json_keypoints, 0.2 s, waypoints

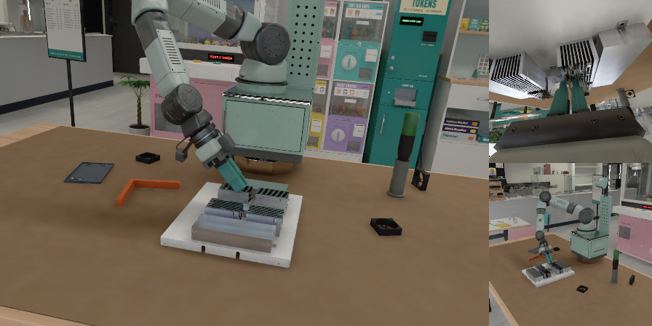R 370 -7 77, 1 65 -76, -100 2 0, 11. Camera 1210 152 428, -93 -17 -33, -20 98 7
{"arm": {"points": [369.5, -84.6, 168.6, 385.9, -7.2, 77.1, 354.8, -6.7, 77.2]}}

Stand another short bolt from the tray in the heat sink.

{"arm": {"points": [368.4, -85.6, 179.4, 385.1, -9.2, 87.1, 354.1, -8.4, 87.3]}}
